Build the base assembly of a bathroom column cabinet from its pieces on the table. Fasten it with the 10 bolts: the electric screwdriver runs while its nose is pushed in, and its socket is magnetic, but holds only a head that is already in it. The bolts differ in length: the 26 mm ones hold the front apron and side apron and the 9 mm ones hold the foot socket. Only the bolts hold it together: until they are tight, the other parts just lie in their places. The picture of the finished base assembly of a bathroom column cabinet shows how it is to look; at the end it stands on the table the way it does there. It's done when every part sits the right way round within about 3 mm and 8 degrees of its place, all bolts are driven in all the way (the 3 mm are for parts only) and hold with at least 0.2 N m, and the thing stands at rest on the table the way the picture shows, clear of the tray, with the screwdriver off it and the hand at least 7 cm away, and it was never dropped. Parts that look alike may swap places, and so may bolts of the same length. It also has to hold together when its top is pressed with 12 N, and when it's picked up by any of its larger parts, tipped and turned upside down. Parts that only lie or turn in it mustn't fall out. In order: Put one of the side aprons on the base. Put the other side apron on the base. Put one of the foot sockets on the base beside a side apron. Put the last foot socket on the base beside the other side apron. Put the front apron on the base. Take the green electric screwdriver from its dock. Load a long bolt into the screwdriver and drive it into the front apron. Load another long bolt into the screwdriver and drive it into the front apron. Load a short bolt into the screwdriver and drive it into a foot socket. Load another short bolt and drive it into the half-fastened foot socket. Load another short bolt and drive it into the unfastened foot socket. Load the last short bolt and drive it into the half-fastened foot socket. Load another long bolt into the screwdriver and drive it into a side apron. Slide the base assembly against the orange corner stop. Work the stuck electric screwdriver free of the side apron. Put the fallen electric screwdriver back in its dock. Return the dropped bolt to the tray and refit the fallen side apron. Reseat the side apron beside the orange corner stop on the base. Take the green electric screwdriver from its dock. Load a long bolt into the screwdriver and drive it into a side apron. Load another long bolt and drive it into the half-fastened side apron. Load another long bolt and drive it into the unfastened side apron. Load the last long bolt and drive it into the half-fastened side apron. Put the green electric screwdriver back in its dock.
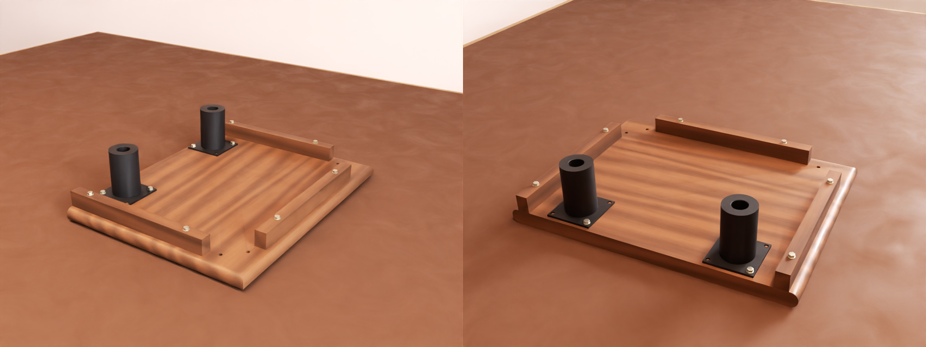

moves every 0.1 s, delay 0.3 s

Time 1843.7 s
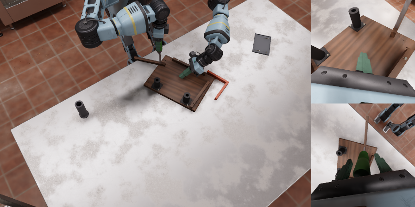C561 R506751472499600501505499600066e435704443 L536794453429567477494526596000e587740539

hold
hold
hold
hold
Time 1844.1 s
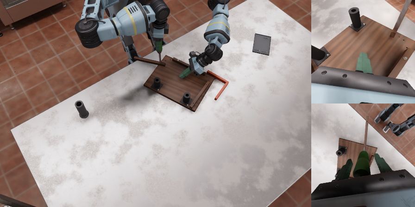C561 R506751472499600501505499600066e435704443 L536794453429567477494526596000e587740539

hold
hold
hold
hold
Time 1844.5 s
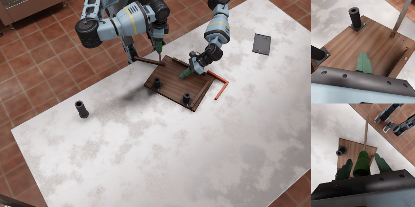C561 R506751472499600501505499600066e435704443 L536794453429567477494526596000e587740539

hold
hold
hold
hold
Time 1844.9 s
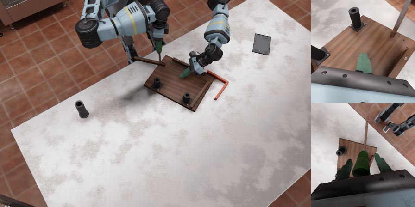C561 R506751472499600501505499600066e435704443 L536794453429567477494526596000e587740539

hold
hold
hold
R501501498500500500474
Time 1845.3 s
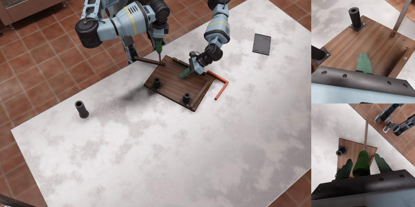C561 R506751472499600501505499600066e435704443 L536794453429567477494526596000e587740539

R504500497
R507500496
hold
R502501498500498500500
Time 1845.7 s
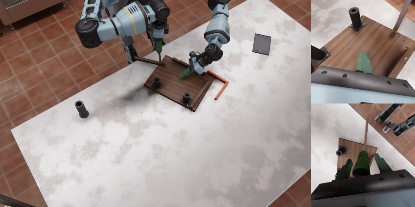C561 R506751472499600501505499600056e436704443 L536794453429567477494526596000e587740539

R502501498500491500500
R503501497500484500500
R503501497500482500500
R502501497500482500500e501498500
